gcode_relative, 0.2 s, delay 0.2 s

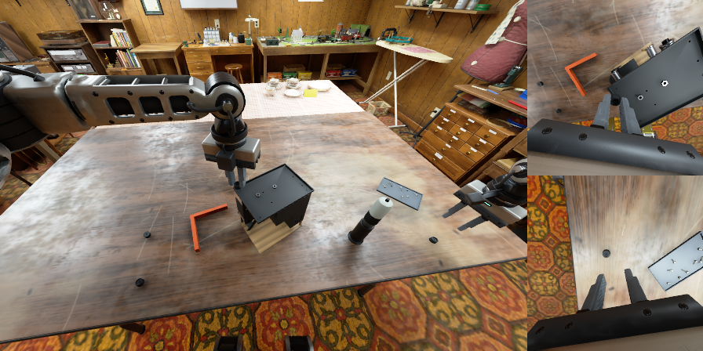R 389 -575 92, 4 5 -100, 92 40 5, 34. L 418 67 236, 0 1 -100, -25 -97 -1, 17. Base. Head 0 46. Camera 121 0 563, 70 0 -72, 0 -100 0

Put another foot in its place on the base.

T1 G91 G1 X-2.7 Y3.9 Z-9.2 A-0.2 B0.1 C-0.9 S33.8
T2 G91 G1 X0.0 Y0.0 Z0.0 A0.0 B0.0 C0.0 S11.4
